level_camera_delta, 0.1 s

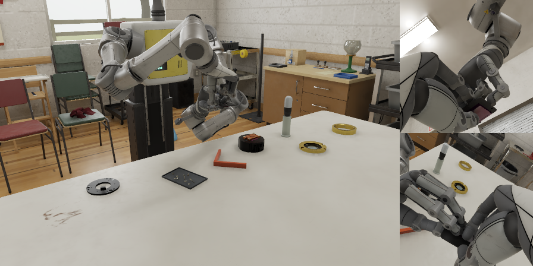R 60 267 989, -2 99 15, 83 -7 55, 4, tips 17 35 122, 19 61 124, 7 49 68, -11 47 60. L 61 272 1021, 51 2 -86, -5 100 -1, 4, tips 17 -38 135, 26 -59 136, 7 -59 136, -11 -43 71. Base. Camera 583, -1 35 94, 100 2 0

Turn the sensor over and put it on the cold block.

R500499500500500500496t499506498i502492495m500500500r500500500 L500500500500500500496t500490497i499508498m500504498r500500499 B500500500
